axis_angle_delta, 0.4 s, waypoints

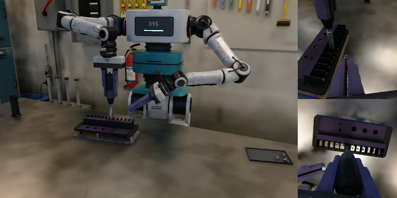R 447 -119 182, 1 0 -100, 1 -100 0, 33. L 387 -45 101, 20 -82 -54, -94 -31 12, 4. Base. Camera 1460 332 495, -92 -25 -29, -26 97 0

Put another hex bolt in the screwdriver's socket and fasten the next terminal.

right position: 0.1 -0.2 -0.4; rotation: 0.54 0.70 0.47 0.8; gripper: 0.0
left position: 0.0 0.0 -0.1; rotation: 0.21 0.88 0.43 0.2; gripper: 0.0
base: 0.0 0.0 0.0
